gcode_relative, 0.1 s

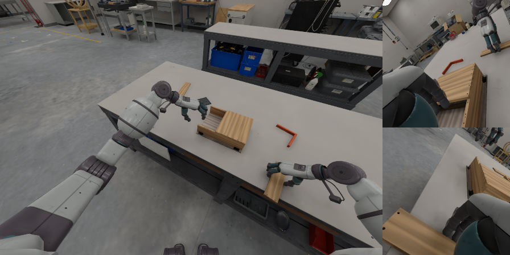R 402 -457 20, 0 1 -100, 61 79 0, 60, tips 21 18 153, 30 99 155, 6 98 155. L 706 -27 164, 6 -27 -96, -2 96 -27, 66, tips 21 -15 153, 30 -101 155, 6 -101 154. Base. Head 0 50. Camera 178 0 705, 64 0 -77, 0 -100 0

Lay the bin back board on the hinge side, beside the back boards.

T1 G91 G1 X0.0 Y0.0 Z0.0 A0.0 B0.0 C0.0 S58.2
T1 M100 (index) 0.0 -2.1 0.0
T1 M100 (middle) 1.0 4.0 0.1
T2 G91 G1 X0.0 Y0.0 Z0.0 A0.0 B0.0 C0.0 S66.0
